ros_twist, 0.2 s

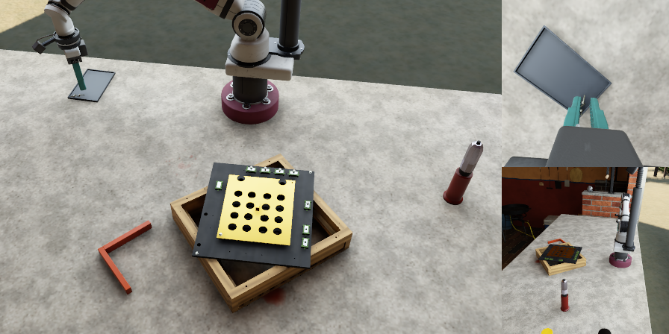R 30 -506 47, 1 1 -100, 84 53 2, 14. Camera 1135 170 966, -67 -10 -73, -15 99 0

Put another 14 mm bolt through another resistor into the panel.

twist: {linear: {x: 0.000, y: 0.002, z: -0.043}, angular: {x: 0.00, y: 0.04, z: -0.48}}
gripper: {position: 0.014}
